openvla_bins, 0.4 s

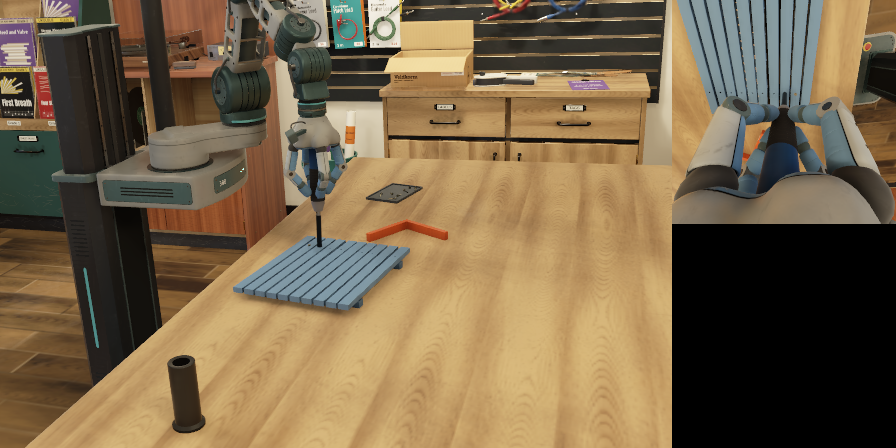R -41 -75 1718, 5 95 31, -34 -28 90, 25, tips 0 -22 155, 21 0 155, 0 21 155, -22 0 155. Base. Camera 1400, -5 -94 -32

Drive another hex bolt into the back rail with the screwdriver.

135 123 145 95 125 142 16 128 128 128 128 128 128 128 128 128 128 128 128 128 128 128
